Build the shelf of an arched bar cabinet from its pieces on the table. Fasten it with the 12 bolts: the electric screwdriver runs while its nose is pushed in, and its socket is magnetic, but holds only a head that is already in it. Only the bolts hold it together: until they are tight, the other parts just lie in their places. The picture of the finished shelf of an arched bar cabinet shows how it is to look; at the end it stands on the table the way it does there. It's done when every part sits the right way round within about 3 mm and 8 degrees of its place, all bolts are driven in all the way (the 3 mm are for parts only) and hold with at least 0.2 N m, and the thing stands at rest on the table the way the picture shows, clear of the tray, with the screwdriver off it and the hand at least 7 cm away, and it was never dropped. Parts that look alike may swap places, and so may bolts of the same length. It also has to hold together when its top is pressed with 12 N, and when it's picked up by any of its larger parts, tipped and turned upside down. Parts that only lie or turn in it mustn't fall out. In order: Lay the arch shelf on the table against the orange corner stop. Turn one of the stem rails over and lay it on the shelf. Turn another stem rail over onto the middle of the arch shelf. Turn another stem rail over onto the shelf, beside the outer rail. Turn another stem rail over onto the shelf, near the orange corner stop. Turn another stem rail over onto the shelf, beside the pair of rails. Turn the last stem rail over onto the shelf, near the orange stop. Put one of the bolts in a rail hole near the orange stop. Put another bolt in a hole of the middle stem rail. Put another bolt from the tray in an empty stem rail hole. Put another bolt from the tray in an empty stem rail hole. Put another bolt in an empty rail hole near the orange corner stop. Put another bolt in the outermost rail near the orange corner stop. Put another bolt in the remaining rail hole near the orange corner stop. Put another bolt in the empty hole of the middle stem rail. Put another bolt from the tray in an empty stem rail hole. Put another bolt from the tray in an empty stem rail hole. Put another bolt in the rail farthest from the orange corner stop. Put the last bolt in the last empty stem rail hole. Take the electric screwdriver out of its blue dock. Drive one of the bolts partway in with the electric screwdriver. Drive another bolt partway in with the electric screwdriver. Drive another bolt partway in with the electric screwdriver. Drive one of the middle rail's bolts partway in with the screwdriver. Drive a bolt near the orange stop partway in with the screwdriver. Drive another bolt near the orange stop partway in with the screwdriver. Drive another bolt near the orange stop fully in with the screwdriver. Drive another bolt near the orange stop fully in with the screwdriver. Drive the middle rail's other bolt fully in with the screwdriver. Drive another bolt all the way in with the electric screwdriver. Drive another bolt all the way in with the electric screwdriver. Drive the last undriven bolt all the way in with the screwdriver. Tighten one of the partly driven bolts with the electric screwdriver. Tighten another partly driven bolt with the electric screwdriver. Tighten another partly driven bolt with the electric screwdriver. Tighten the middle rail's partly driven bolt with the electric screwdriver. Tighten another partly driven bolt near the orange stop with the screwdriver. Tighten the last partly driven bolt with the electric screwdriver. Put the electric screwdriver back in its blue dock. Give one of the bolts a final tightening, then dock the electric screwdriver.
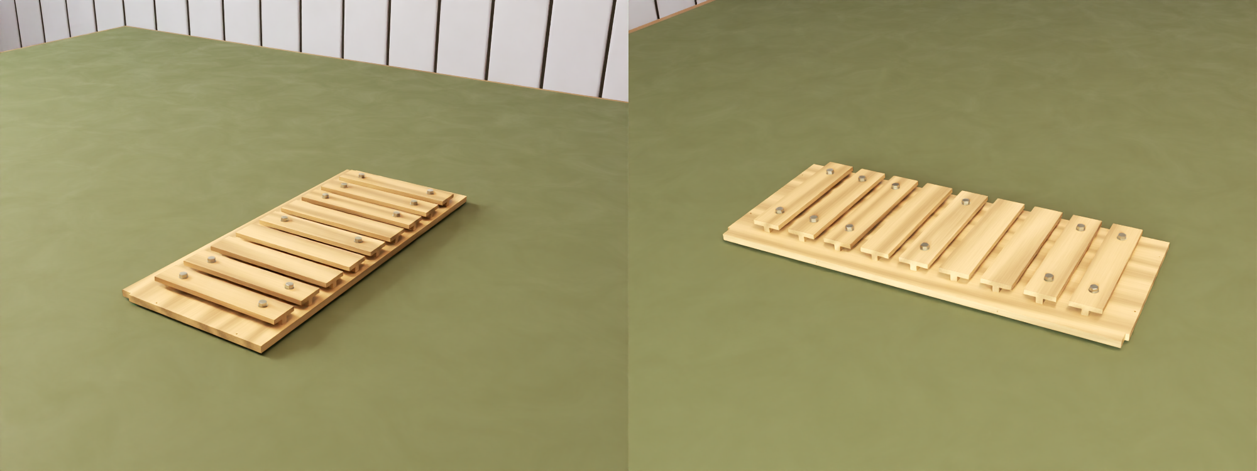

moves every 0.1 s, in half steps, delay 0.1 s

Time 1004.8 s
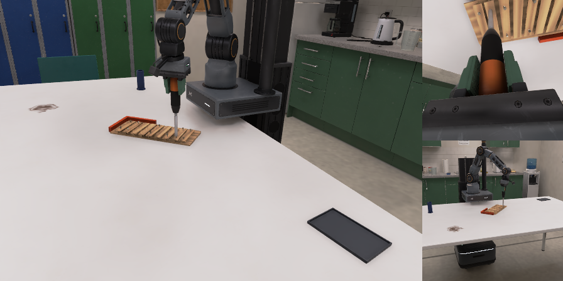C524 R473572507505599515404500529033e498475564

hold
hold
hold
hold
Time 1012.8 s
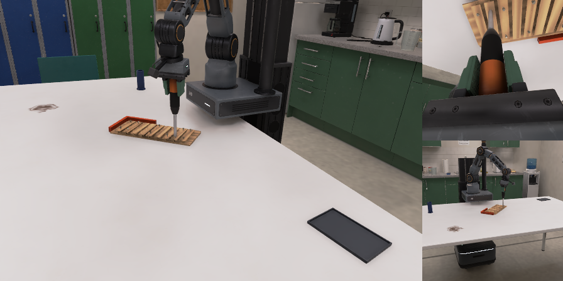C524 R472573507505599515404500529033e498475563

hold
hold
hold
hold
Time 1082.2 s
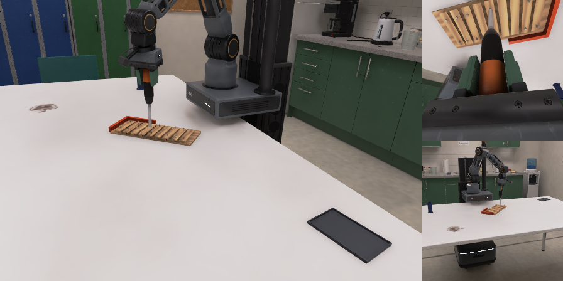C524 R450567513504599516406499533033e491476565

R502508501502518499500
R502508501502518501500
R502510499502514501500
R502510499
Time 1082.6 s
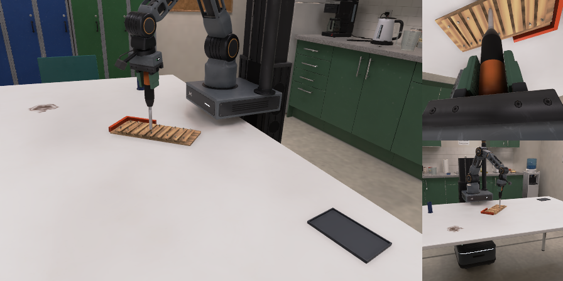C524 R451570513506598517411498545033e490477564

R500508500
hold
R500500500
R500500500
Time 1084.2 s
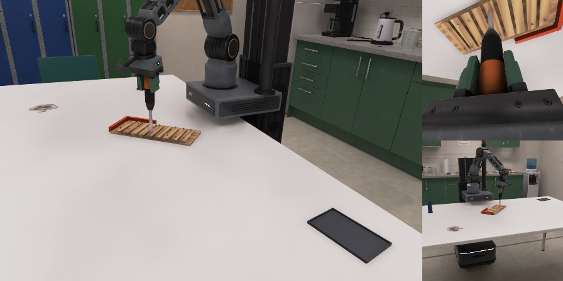C524 R451572513506598517411498545033e489478563

hold
hold
hold
hold
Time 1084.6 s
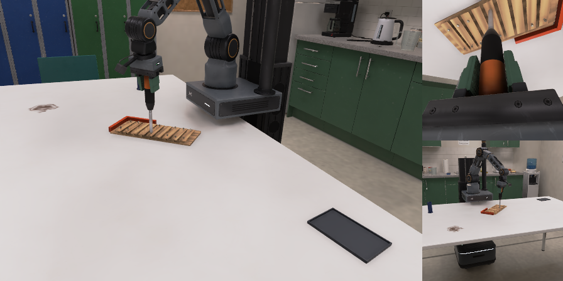C524 R451572513506598517411498545033e489478563

hold
hold
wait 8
R499498504498500501500
R498498507496500499500
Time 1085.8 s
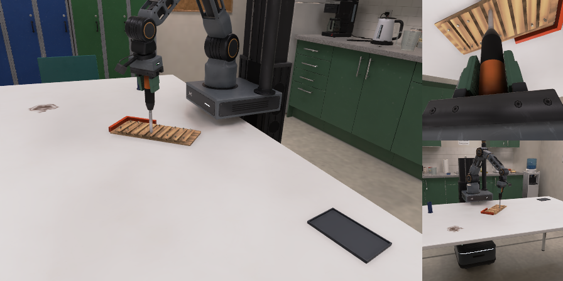C524 R451572513506598517411498545033e489478563

R499498509494500500500
hold
hold
R500500500
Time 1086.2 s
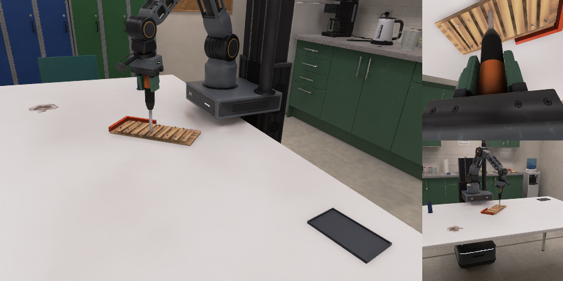C524 R450572514506599513411500545033e489477564

hold
R500502500
hold
R500498500
hold
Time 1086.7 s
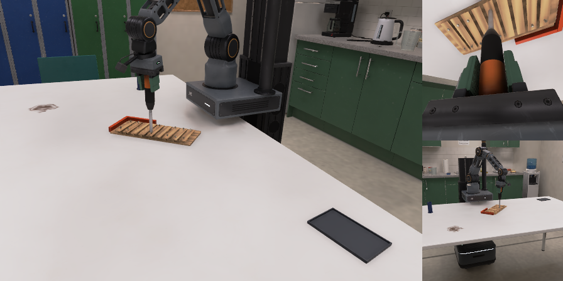C524 R450572514506599514411500545033e489477564

hold
hold
hold
hold
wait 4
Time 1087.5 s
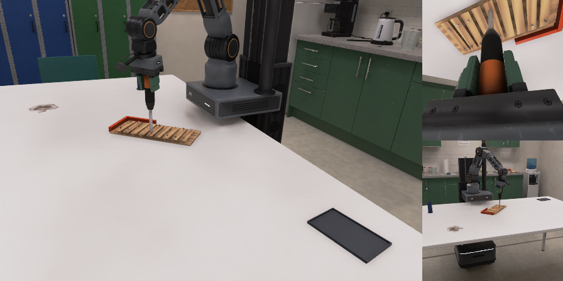C524 R450572514506599514411500545033e489477564

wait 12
R500500500
R500502500
R498504501
R498506501
R500508500
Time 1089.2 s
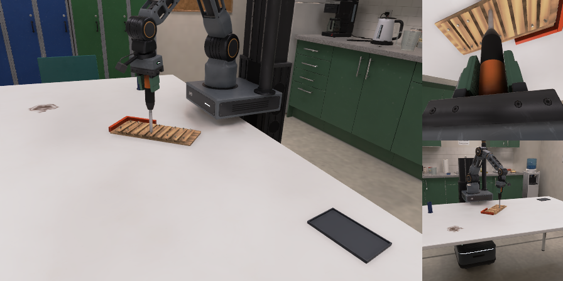C524 R450572514507599514411500545033e489477564

R500508500
R500508500
R500508500
hold
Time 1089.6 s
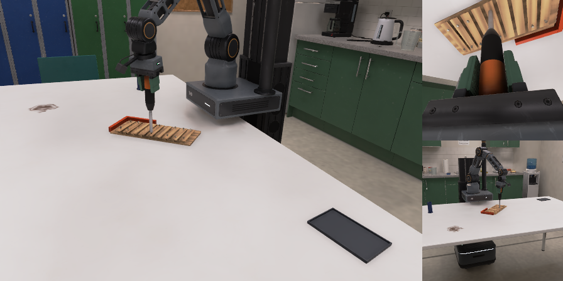C524 R450573514507599514411500545033e489477564

hold
hold
hold
hold
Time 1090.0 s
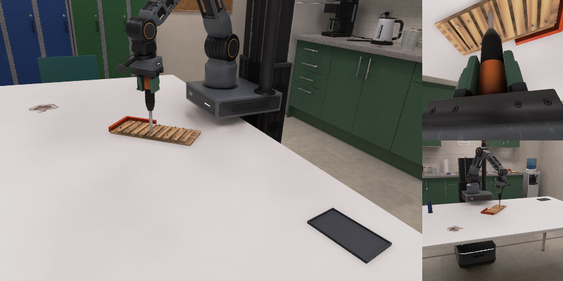C524 R450573514507599514411500545033e489477564

hold
hold
hold
hold
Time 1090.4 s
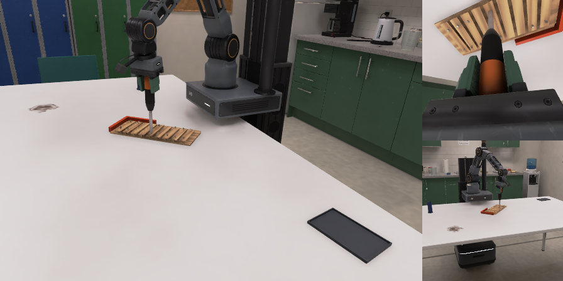C524 R450573514507599514411500545033e489477564

hold
hold
hold
hold
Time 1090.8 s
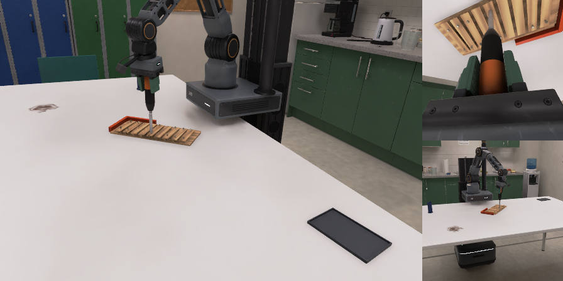C524 R450573514507599514411500545033e489477564

hold
hold
hold
hold
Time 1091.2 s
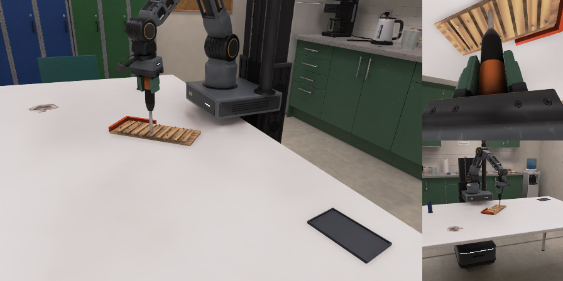C524 R450573514507599514411500545033e489477564

hold
hold
hold
hold
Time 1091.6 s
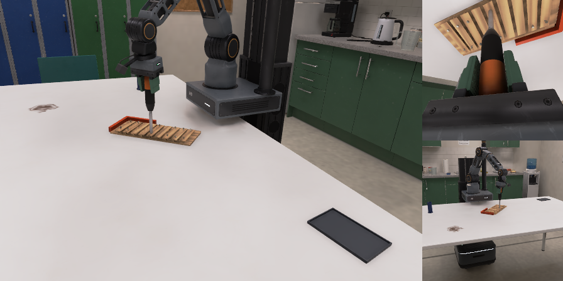C524 R451573514507599514411500545033e489477564

hold
hold
hold
hold
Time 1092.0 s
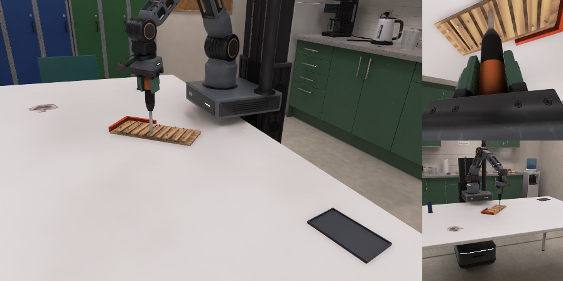C524 R451573514507599514411500545033e489477564

hold
hold
hold
hold
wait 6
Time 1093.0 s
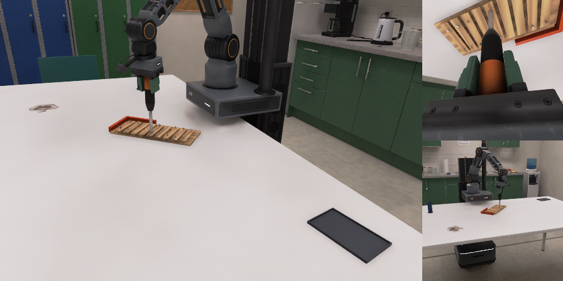C524 R451573514507599514411500545033e489477564

hold
hold
hold
hold
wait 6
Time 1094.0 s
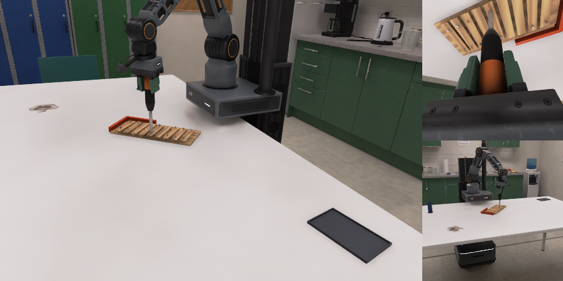C524 R451573514507599514411500545033e489477564

hold
hold
hold
hold
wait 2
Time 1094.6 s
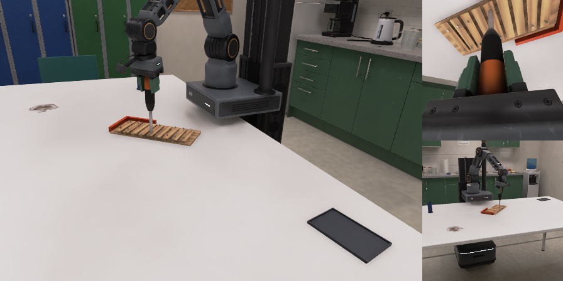C524 R450573514507599514411500545033e489477564

hold
hold
hold
hold
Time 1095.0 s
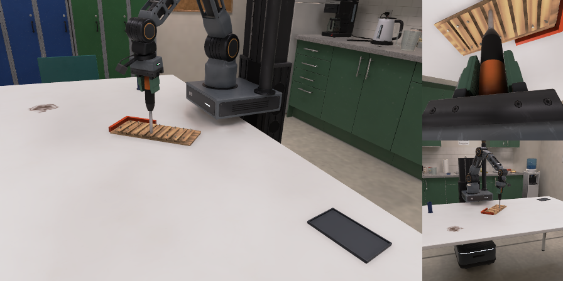C524 R450573514507599514411500545033e489477564

hold
hold
hold
hold
hold
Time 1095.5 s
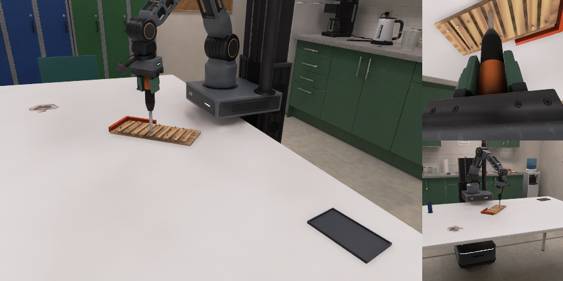C524 R451573514507599514411500545033e489477564

hold
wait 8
R499502502
R497500503499500498500
R493500504499500496500
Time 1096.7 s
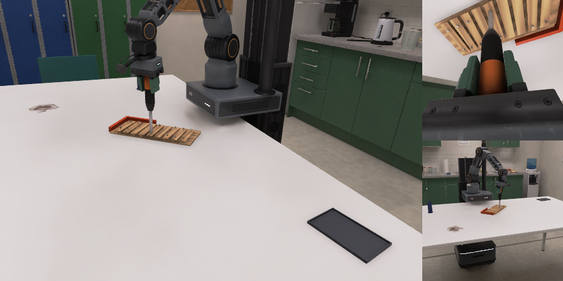C524 R450573514507599513411500545033e489477564

R489502505496502493500
R484502509495502489500
R480504510494500487500
R478504511493500485500
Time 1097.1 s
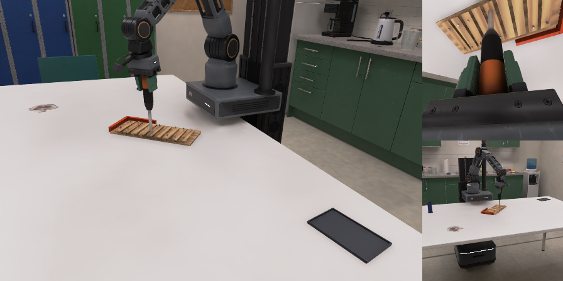C524 R448573515514599510411508545033e486478565

R479504513491500486500
R477506513491500486500
R476506511493500485500
R478506511493500485500
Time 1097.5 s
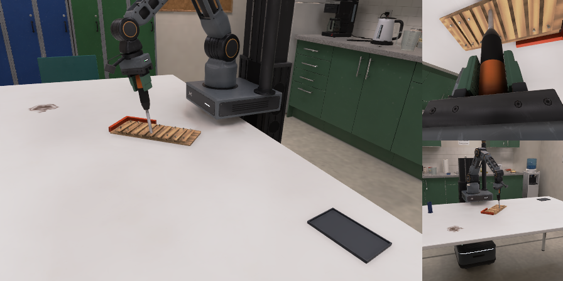C524 R443574518526596503413522544033e480480565

R478508511493500485500
R480508510492500488500
R482506510493500490500
R482506510495500489500
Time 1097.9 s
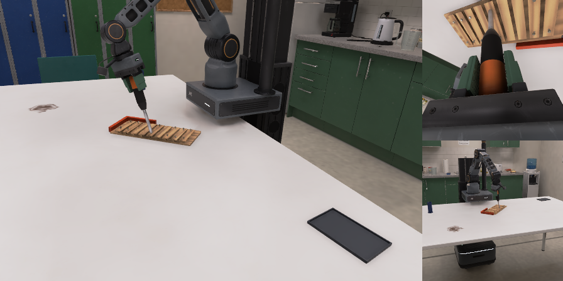C524 R438575520537593498416535543033e475483566

R483506507495500489500
R485504507496500493500
R491502505496500495500
R495500504
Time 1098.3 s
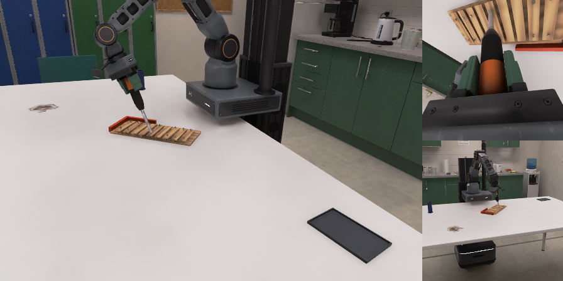C524 R435576522544589494419543541033e471486566

R496494501499500498500
R498488501
R498486501
R500484500
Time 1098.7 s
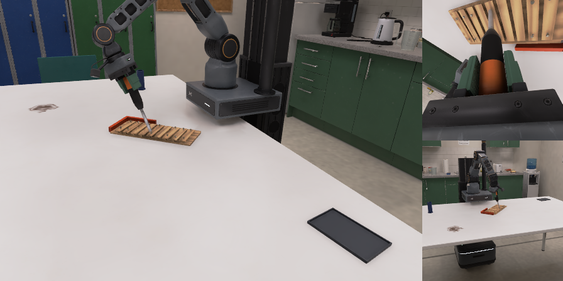C524 R434575522545589494420544541033e471485566

R500482500
R498478499501498504500
R491474497504494511500
R488474493508492519500
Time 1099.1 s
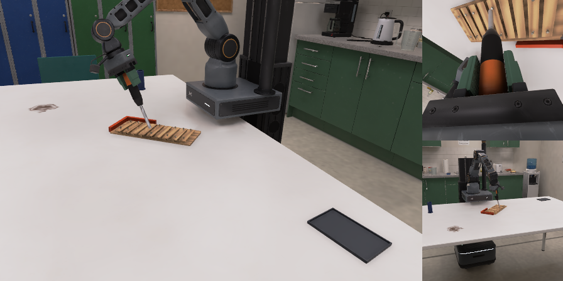C524 R434571522543590495418542540033e473484567

R483478493510488526500
R481484491512486532500
R481486491512484534500
R485490492514486531500
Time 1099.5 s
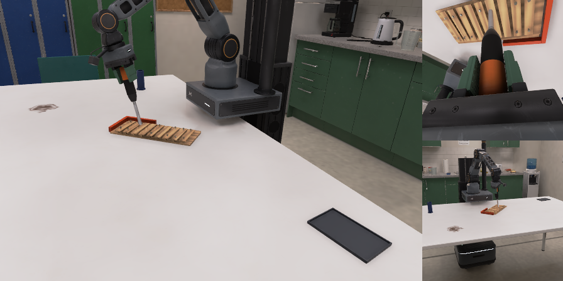C524 R430567520523597506408520535033e478481566

R488494493511488528500
R491496497506492519500
R496498499503496510500
R498498501503498503500
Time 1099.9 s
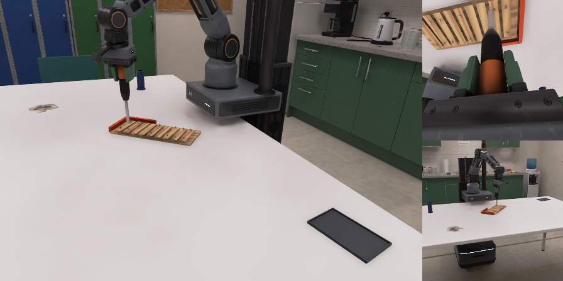C524 R428566519505599514404501528033e480480565

R500498500
R500498500500500500500
hold
hold
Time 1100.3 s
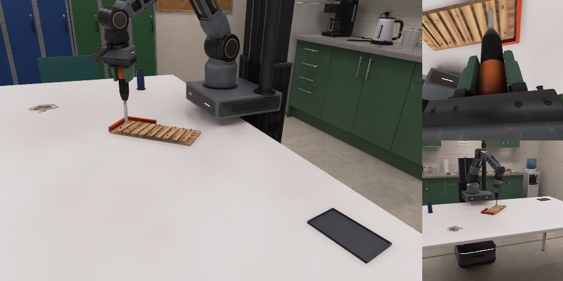C524 R427566519504599515404500527033e480480565

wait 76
R501500502500498500500
R497504505498492499500
R496506507498488499500
R497504509498488499500
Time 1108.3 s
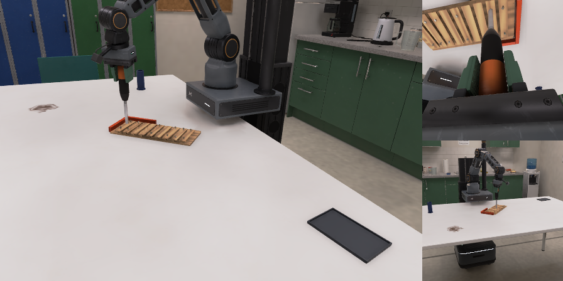C524 R427567520504599514403501524033e480480565

R498504507498488499500
R498506507497488497500
R496506507497488497500
R496506507498488499500
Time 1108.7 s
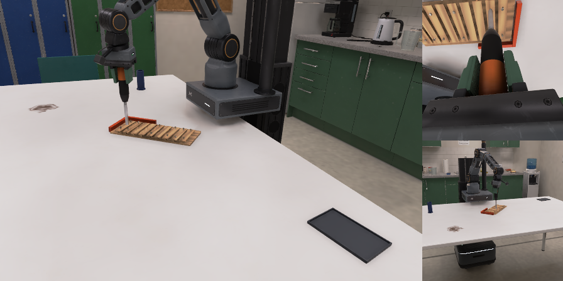C524 R427569521505599512401503515033e480480566

R496506507498486499500
R497506505498488499500
R499506502499494498500
R500506500
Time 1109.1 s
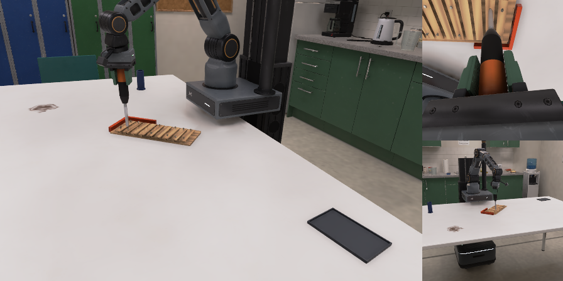C524 R426570523505599511400504506033e479480566

hold
R500500500
R500500500
hold
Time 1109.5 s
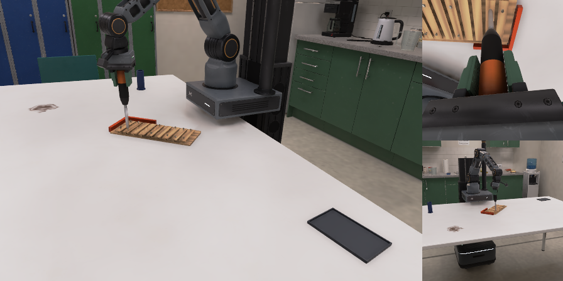C524 R426571523505599511400505505033e479481566

R500500500
hold
R500500500
hold
R501500502
R501500502
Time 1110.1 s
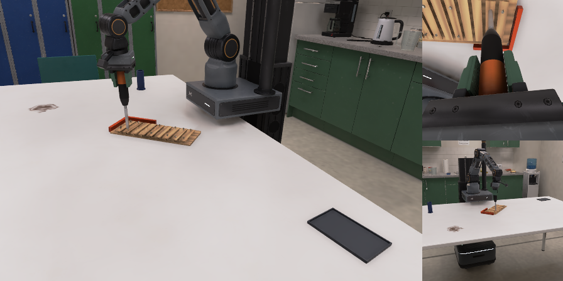C524 R426572522505599511400505505033e479481566

hold
hold
hold
hold
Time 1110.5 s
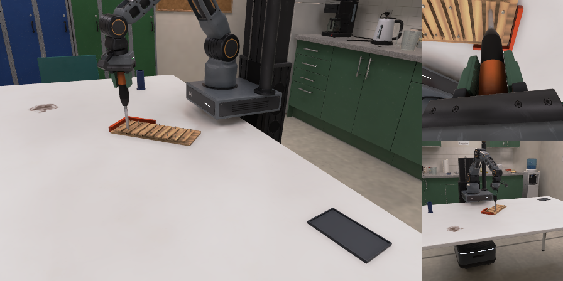C524 R426572523505599511400505505033e478481566

hold
hold
hold
hold
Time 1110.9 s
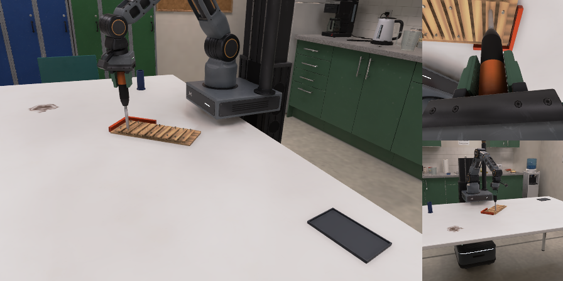C524 R426572523505599511400505505033e478481566

hold
hold
R500498500
hold
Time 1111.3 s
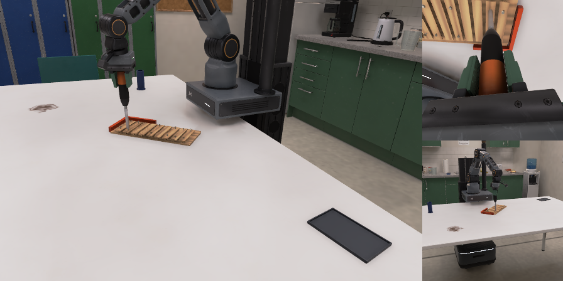C524 R426572523505599511400505505033e478481566

hold
hold
hold
hold
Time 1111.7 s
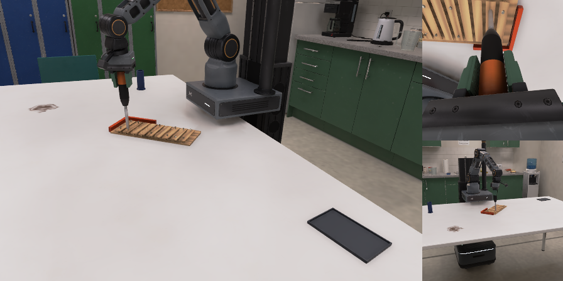C524 R426572523505599511400505505033e478481566

hold
hold
hold
R501498498501500502500
R505498496501500504500
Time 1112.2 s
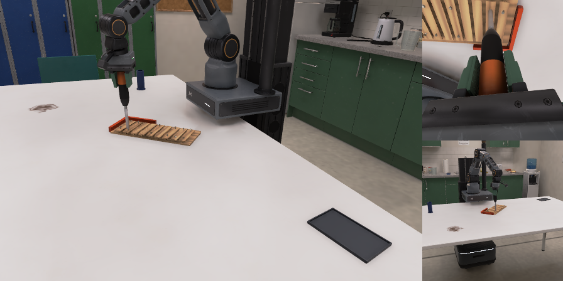C524 R426572523505599512400504505033e479481566

R506498494504500505500
R506498494504500505500
R506498494503500503500
R506498494503500503500
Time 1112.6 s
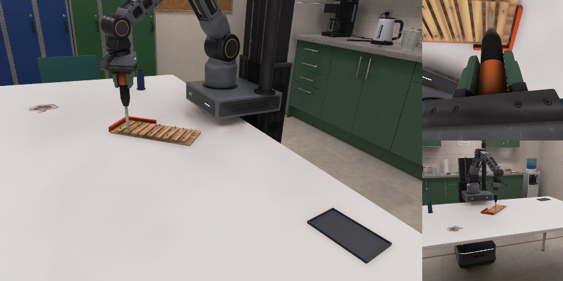C524 R427572521502599514400501506033e480481565

hold
R501500498
hold
R502502499
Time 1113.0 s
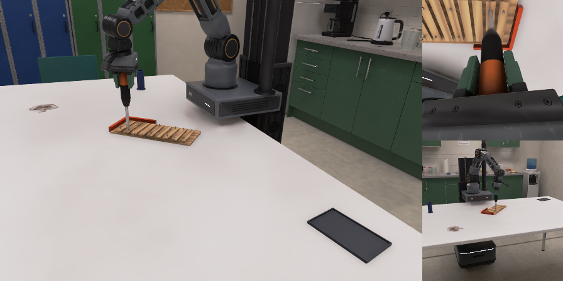C524 R428572521501599516400500506033e480481564

hold
R500498500
hold
hold
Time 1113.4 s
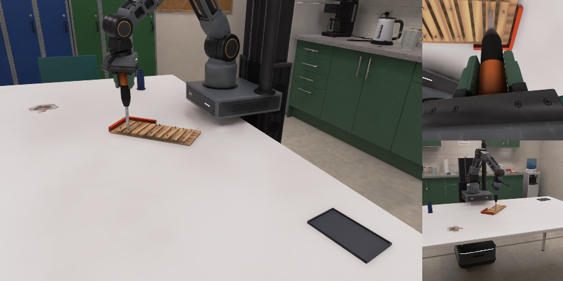C524 R428572521501599515400500506033e480481564

hold
hold
hold
hold
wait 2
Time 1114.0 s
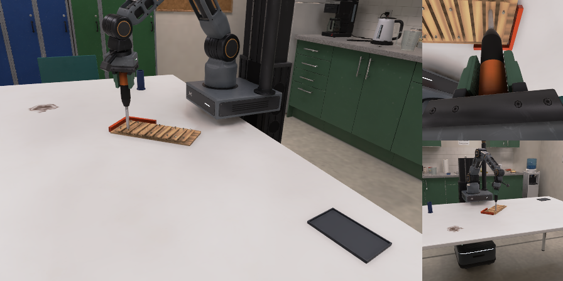C524 R428572521501599515400500506033e480481564

hold
hold
hold
hold
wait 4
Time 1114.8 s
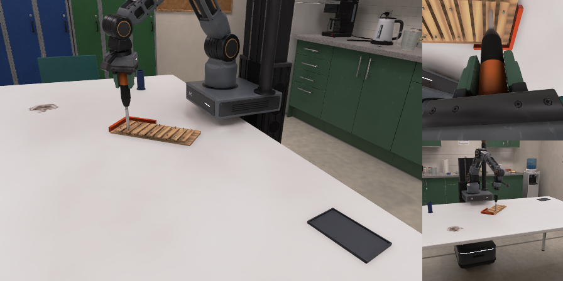C524 R428572521501599515400500506033e480481564

hold
hold
hold
hold
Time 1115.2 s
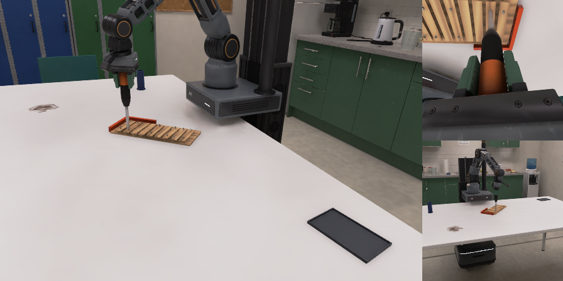C524 R428572521501599515400500506033e480481564

hold
R502500499
R502502499
R500504500
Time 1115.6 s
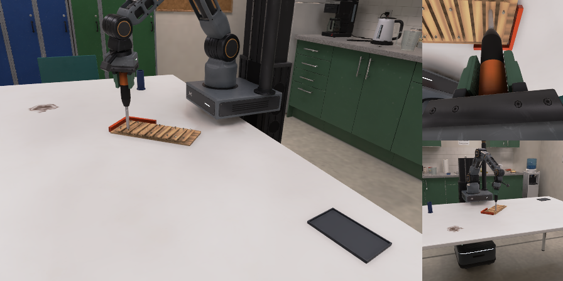C524 R428572521500599515400500506033e480481564

R500506500
hold
R502506499
R502508499
